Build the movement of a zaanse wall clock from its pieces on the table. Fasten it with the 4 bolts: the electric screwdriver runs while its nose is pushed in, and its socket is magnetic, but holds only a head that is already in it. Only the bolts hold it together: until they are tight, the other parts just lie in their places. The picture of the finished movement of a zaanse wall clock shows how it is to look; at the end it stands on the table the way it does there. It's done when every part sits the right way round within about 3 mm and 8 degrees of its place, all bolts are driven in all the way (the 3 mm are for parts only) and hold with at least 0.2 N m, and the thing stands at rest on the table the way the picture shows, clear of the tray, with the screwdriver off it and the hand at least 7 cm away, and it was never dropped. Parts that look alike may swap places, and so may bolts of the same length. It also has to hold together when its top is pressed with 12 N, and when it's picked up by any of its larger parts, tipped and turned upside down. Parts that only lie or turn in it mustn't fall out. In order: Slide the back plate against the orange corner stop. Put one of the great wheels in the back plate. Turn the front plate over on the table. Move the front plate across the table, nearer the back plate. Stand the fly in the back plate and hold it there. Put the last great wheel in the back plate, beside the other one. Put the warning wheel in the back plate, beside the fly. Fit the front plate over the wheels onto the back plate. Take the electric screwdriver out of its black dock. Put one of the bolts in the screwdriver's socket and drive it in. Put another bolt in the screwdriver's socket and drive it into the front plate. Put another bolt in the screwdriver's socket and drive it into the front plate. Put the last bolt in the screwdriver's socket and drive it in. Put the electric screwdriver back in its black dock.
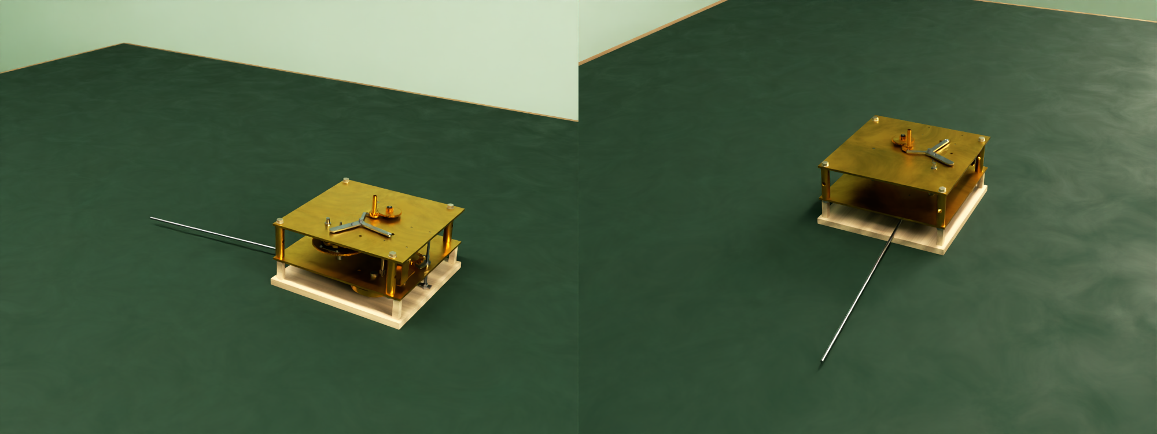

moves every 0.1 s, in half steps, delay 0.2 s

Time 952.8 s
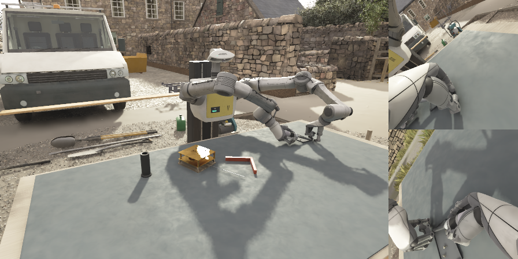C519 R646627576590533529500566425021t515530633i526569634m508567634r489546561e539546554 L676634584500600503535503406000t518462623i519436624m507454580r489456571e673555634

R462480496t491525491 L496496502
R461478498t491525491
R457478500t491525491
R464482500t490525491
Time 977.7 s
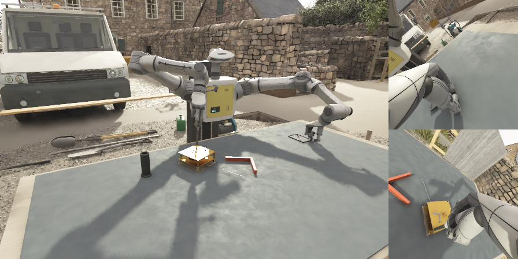C519 R505591532483599502494501400021t516532633i526570634m508569634r489546561e429522577 L676634584500600503535503406000t518462623i519437623m507453580r489456571e673555634

R493498496506500494500t490524491
R493496493506500494500t490524491
R493498493506500494500t490524491
R493498493506500494500t490524491i499489497
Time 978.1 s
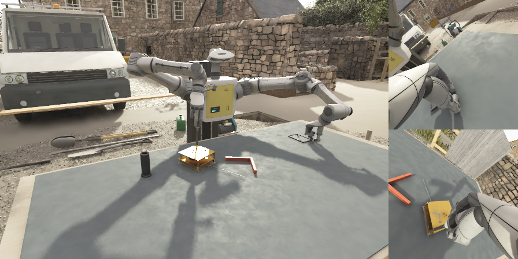C519 R504591531487599506494505400021t516532633i526570634m508569634r489546561e427524578 L676634584500600503535503406000t518462623i519437624m507453580r489456571e673555634

R493498496505500496500t490524491
R495498497502500497500t490524491
Rt490524491
Rt490524491 Li499499500
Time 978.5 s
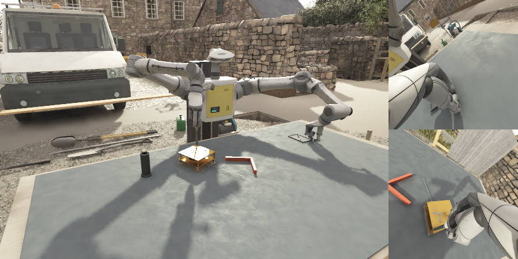C519 R503591530490599510495510401021t516532633i527570634m508568634r489546561e424526579 L676634584500600503535503406000t518462623i519437624m507453580r489456571e673555634

Rt490524491
Rt490524491
Rt490524491
Rt490524491
Rt490524491
Rt490524491
R499502502t490524491
R499504502t490524491
R499506502t490524491
Rt490524491
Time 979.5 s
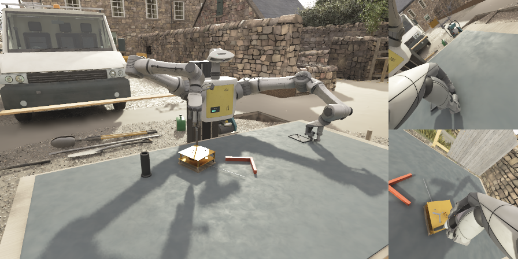C519 R503591530491599510495510401021t516532633i527569634m508568634r489546561e424527579 L676634584500600503535503406001t518462623i519436624m507453580r489456571e673555634

Rt490524491
R499506502t490524491
Rt490525491
R499506502t490525491
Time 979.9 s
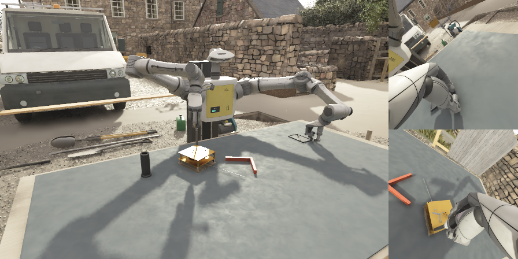C519 R503592530491599510495510401021t516531633i527569634m508568634r489546561e424527579 L676634584500600503535503406001t518462623i519436624m507453580r489456571e673555634

Rt490525491
R499506502t490525491
Rt490525491 Li499500501
R499506502t490525491
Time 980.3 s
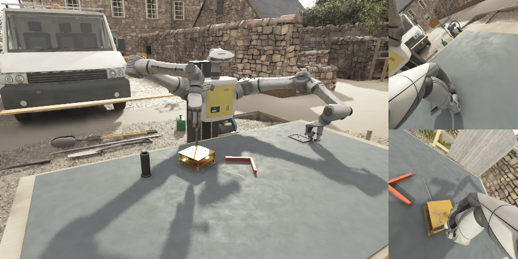C519 R503592530491599510495510401021t515531633i527569634m508568634r489546561e424527579 L676634584500600503535503406001t518462623i519436624m507453580r489456571e673555634

Rt490525491 Li499501500
R499506502t490525491
Rt490525491
R499508502t490525491
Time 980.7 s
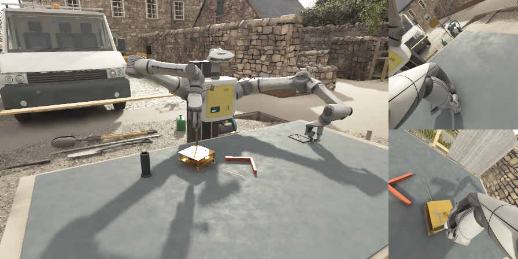C519 R503592530491599510495510401021t515531633i527569634m508568634r489546561e424527579 L676634584500600503535503406001t518462623i518436624m507453580r489456571e673555634

Rt490525491
Rt490525491 Li500501499
Rt490525491
Rt490525491
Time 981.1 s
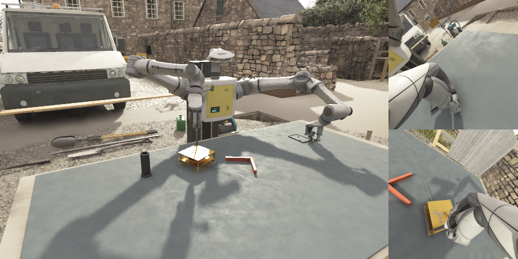C519 R503593529491599510495510401021t515531633i527569634m508568634r489546561e424527579 L676634584500600503535503406000t518462623i519436624m507453580r489456571e673555634

Rt490525491
R499506502t490525491
Rt490525491 Li500500501
R499508502t490525491
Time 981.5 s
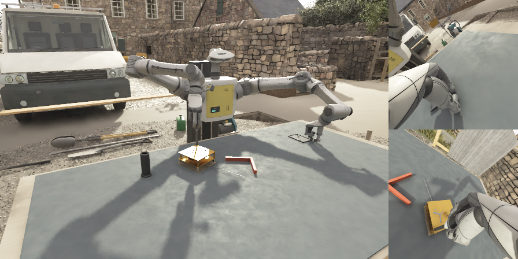C519 R503593529491599510495510401021t515531633i527569634m508568634r489546561e424527579 L676634584500600503535503406000t518462623i519437623m507453580r489456571e673555634

Rt490525491
Rt490525491
Rt490525491 Li500500499
Rt490525491
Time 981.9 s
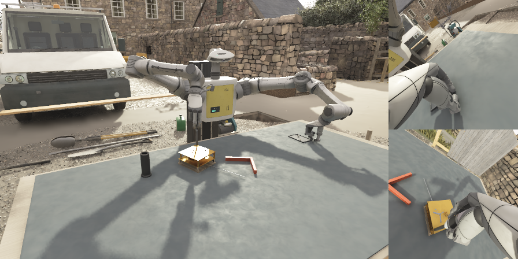C519 R503593529491599510495510401021t515531633i527569634m508568634r489546561e424527579 L676634584500600503535503406000t518462623i519437624m507453580r489456571e673555634

Rt490525491
R498508503t490525491
Rt490525491
Rt490525491
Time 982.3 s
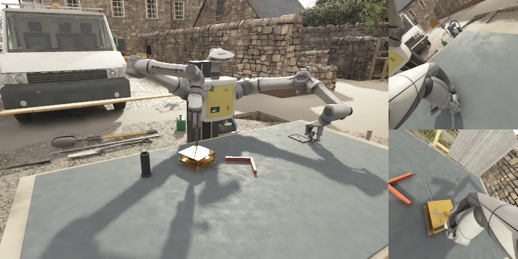C519 R503593529491599510495510401021t515531633i527569634m508568634r489546561e424527579 L676634584500600503535503406000t518462623i519437623m507453580r489456571e673555634

R499508502t490525491
Rt490525491
Rt491526490
R499508502t491525490i497491497m500496499
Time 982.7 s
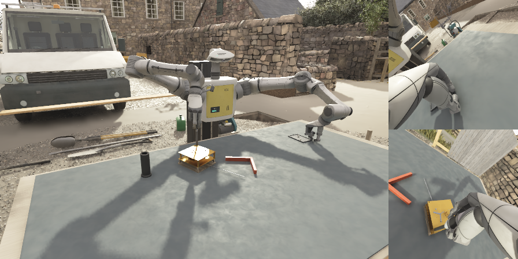C519 R503593530490599510495509401021t515531633i527568634m508568634r489547560e424527579 L676634584500600503535503406000t518462623i519437623m507453580r489456571e673555634

Rt491525490
Rt491525491
Rt491525491
Rt491525491
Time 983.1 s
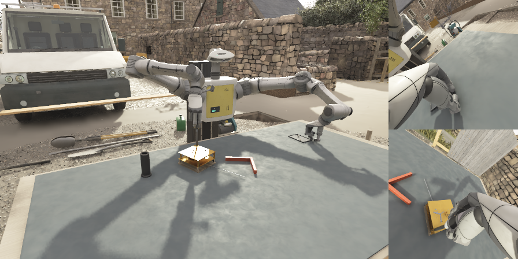C519 R503593530491599510495510401021t515531633i526568634m508567634r489546560e424527578 L676634584500600503535503406000t518462623i519437623m507453580r489456571e673555634

Rt491525491
Rt491526491
Rt491526491
Rt491526491
Rt491526491e481634442
Rt491526491
Rt491526490
Rt502526492i498492498m499492496
Rt502526491
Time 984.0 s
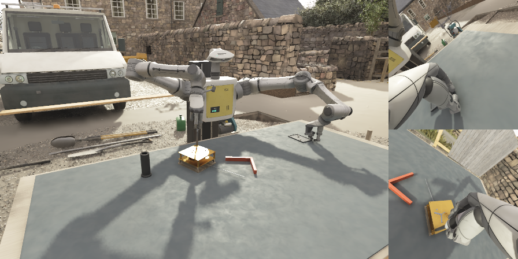C519 R505593529489599510496510401021t515531633i526568634m507568634r489546560e425532574 L676634584500600503535503406000t518462623i519437623m507453580r489456571e673555634

Rt502526491
Rt502526491i498491497
Rt502526491
Rt502525491i498490497
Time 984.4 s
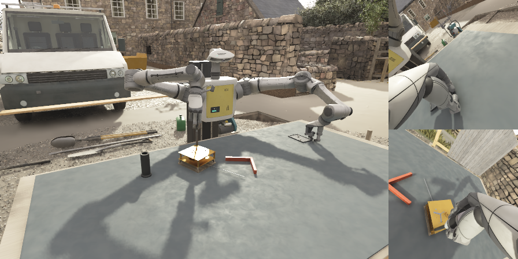C519 R503593530491599510495510401020t515531633i526569634m507567634r489546561e422543571 L676634584500600503535503406000t518462623i519437623m507453580r489456571e673555634

Rt502526491
Rt502526491
Rt502526491
Rt502526491
Rt502526491
Rt502526491
